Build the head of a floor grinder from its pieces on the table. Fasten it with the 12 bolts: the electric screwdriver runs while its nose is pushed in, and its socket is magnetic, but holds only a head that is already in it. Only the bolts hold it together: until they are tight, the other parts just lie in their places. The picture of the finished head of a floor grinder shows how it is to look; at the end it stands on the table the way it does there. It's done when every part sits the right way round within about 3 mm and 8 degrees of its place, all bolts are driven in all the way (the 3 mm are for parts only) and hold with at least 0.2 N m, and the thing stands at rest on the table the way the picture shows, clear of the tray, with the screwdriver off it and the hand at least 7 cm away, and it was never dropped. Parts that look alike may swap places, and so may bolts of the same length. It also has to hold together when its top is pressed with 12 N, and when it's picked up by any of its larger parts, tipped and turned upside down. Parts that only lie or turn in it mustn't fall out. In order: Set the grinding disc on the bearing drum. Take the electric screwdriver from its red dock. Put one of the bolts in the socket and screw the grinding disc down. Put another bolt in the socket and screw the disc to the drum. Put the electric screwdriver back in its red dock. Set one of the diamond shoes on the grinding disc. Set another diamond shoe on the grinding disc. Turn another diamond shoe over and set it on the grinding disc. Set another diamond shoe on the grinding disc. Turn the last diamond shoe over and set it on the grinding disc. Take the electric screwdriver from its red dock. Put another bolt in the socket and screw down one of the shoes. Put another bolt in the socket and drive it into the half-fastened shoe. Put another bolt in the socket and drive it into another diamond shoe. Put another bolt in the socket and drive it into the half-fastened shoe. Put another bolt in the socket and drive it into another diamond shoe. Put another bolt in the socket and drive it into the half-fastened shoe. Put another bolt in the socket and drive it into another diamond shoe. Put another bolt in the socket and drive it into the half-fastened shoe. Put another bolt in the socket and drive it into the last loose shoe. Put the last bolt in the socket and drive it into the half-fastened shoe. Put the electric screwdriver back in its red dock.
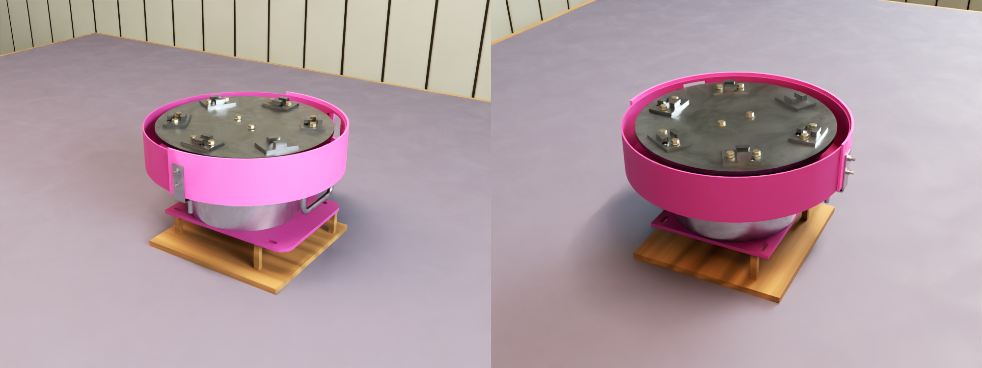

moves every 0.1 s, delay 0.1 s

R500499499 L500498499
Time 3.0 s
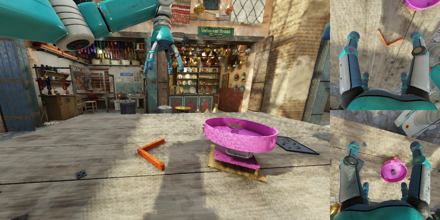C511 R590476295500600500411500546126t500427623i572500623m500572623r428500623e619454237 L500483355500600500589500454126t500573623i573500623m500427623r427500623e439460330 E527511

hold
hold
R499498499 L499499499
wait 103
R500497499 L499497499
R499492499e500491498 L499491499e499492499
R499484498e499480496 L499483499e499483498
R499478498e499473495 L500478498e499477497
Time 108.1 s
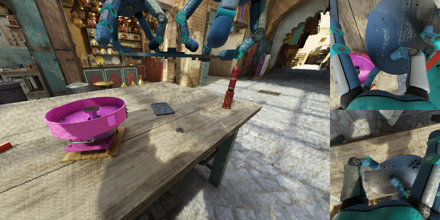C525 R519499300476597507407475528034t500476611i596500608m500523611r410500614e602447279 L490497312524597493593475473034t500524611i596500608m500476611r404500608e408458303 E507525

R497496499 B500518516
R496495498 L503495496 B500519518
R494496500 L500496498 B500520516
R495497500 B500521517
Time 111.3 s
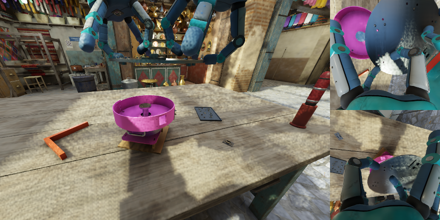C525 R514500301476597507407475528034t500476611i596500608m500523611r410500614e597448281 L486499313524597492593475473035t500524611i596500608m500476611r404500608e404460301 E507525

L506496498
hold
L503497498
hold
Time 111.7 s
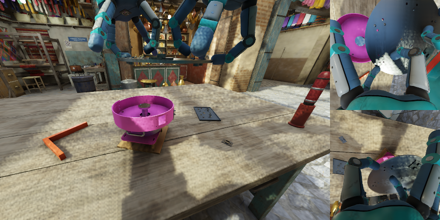C525 R516500301476597508408475530033t500476611i596500608m500523611r410500613e600447280 L488499313524597492592475470034t500524611i596500608m500476611r404500608e406460302 E507525

Rt500509495
hold
B500500500
hold
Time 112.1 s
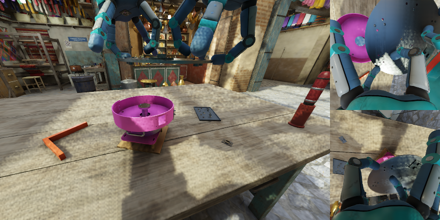C525 R516500301476597508408475530033t500476612i596500608m500523611r409500613e600447280 L488499313524597492592475470034t500524611i596500608m500476611r404500608e406460302 E507525

R497497501
R493496500500499501500 L499496496500499499500
R494495498
L504496497m500515491
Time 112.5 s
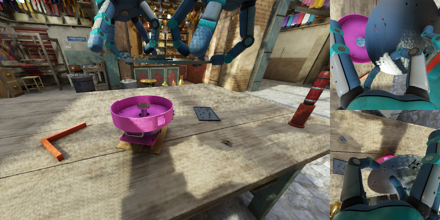C525 R516500301476597508408475530034t500476612i596500608m500523611r409500613e599448280 L488499313524597492592475470035t500524611i596500608m500476611r404500608e405460302 E507525

R499497500 L506497499500501499500
R498496500 L505497498
hold
R498496499501501500500 L504496497
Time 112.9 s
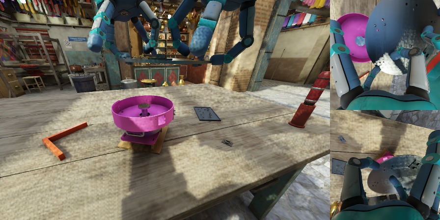C525 R516500301476597507408475530034t500476612i596500608m500523611r409500613e599448280 L488499313524597492592474470035t500524611i596500608m500476611r404500608e405460302 E507525

Rt500509494
L504497498
hold
hold
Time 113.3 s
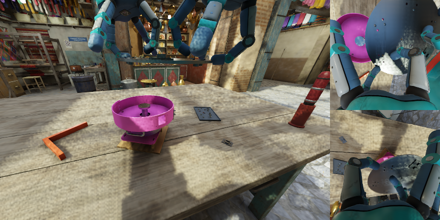C525 R516500301477597508408475530034t500476612i596500608m500523611r409500613e599447280 L488499313524597492592474470034t500524611i596500608m500476611r404500608e406460302 E507525

hold
hold
Rt500508494
hold
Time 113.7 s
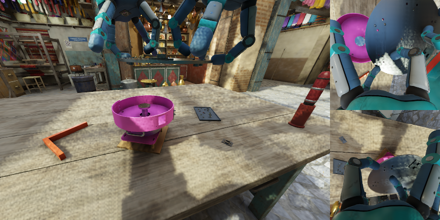C525 R516500301477597508408475530034t500476612i596500608m500523611r409500613e599447280 L488499313524597492592474470034t500524611i596500608m500476611r404500608e406460302 E507525

hold
hold
hold
Rt500509495
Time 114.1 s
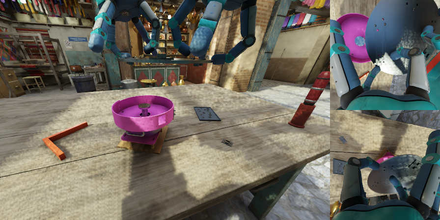C525 R516500301477597508408475530034t500476611i596500608m500523611r409500613e599447280 L488499313524597492592474470034t500524611i596500608m500476611r404500608e406460302 E507525

hold
hold
hold
hold
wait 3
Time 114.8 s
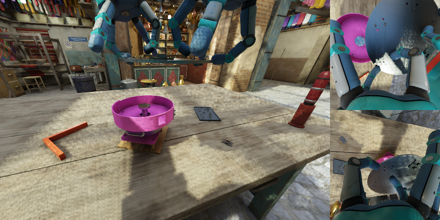C525 R516500301477597508408475530034t500476611i596500608m500523611r409500613e599447280 L488499313524597492592474470034t500524611i596500608m500476611r404500608e406460302 E507525

hold
Rr497500497
hold
Rr498500498
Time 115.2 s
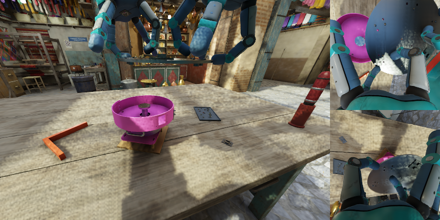C525 R516500301477597508408475530034t500476611i596500608m500523611r409500613e599447280 L488499313524597492592474470034t500524611i596500608m500476611r404500608e406460302 E507525

Rr497500498
hold
hold
Rt500510495r497500497
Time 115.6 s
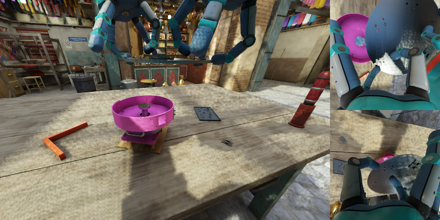C525 R516500301477597508408475530034t500476611i596500608m500523611r408500613e599447280 L488499313524597492592474470034t500524611i596500608m500476611r404500608e406460302 E507525

Rr497500497 Lm500514491
Rr497500497 Lm500514490
Rr498500498
hold
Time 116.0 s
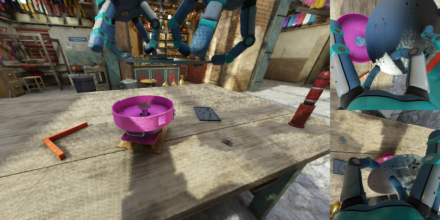C525 R516500301477597508408475530034t500476612i596500608m500523611r409500613e599447280 L488499313524597492592474470034t500524611i596500608m500476611r404500608e406460302 E507525

hold
Lm500514491
Rr496500497
hold
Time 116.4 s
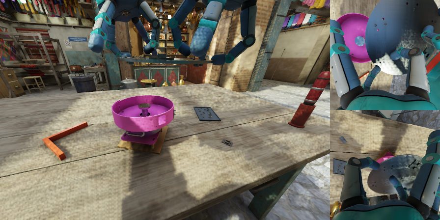C525 R516500301477597508408475530034t500476612i596500608m500523611r410500614e599447280 L488499313524597492592474470034t500524611i596500608m500477610r404500608e406460302 E507525

Lm500514492
Rr497500497
Rr497500497
Rr497500497
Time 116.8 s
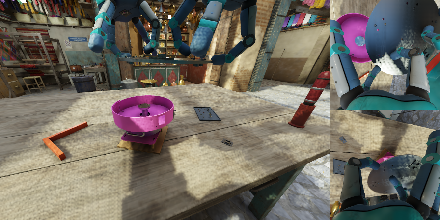C525 R516500301477597508408475530034t500476612i596500608m500523611r407500611e599447280 L488499313524597492592474470034t500524611i596500608m500477611r404500608e406460302 E507525

Rr498500498 Lm500513492
hold
hold
Rr498500498 Lm500513493
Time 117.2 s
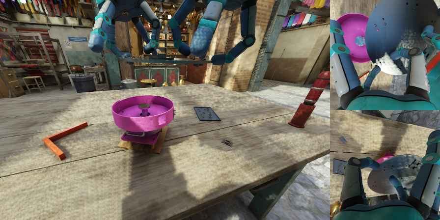C525 R516500301477597508408475530034t500476612i596500608m500523611r408500612e599447280 L488499313524597492592474470034t500524611i596500608m500476611r404500608e406460302 E507525

Rr498500498
Rr498500498
hold
hold
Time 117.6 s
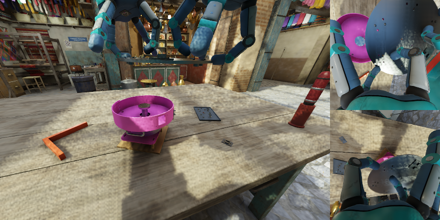C525 R516500301477597508408475530034t500476612i596500608m500523611r410500613e599447280 L488499313524597492592474470034t500524611i596500608m500476611r404500608e406460302 E507525

hold
R494498501500501501500 L502499501500502500500
R492501503500504501500 L500502505500505500500
R488506506501508501500 L497507511500508499500
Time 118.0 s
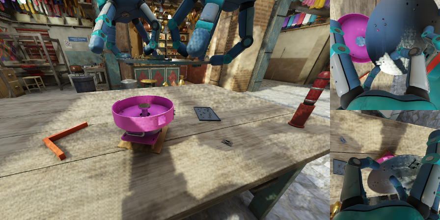C525 R516501301476597508409475532034t500476612i596500608m500523611r410500614e599448280 L488500314524597492591475468034t500524611i596500608m500476611r404500608e406460302 E507525

R484511509501511501500t500509494 L494511516500511499500
R479516512501515501500t500509494 L493516523500516499500
R476520514501518501500 L493520529500519499500
R473520518501520500500 L491522532500521500500
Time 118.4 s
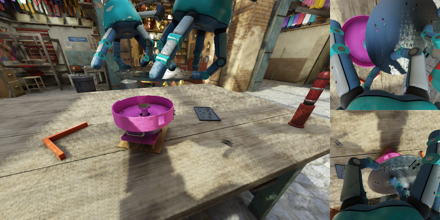C525 R509508305478597513416475549033t500477611i596500608m500523611r410500614e593450283 L484507324522597487583474451034t500524611i596500608m500476611r404500608e406465303 E507525

R472520520500521500500 L490523532501521500500
R472520519501520501500t500508495 L491523529501520499500
R474519517501519501500 L493521526500519499500
R478516514501515501500t500507495e470507504 L495518521500516500500
